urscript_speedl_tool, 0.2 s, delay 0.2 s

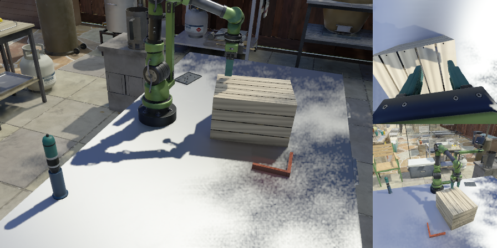R 193 512 1296, -1 100 0, 17 0 99, 56. Camera 745, 2 51 86, 100 -3 0

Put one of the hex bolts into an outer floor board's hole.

speedl(in_tool([0.002, 0.209, 0.001, 0.00, -0.04, 0.23]), a=5)
rq_move(104)
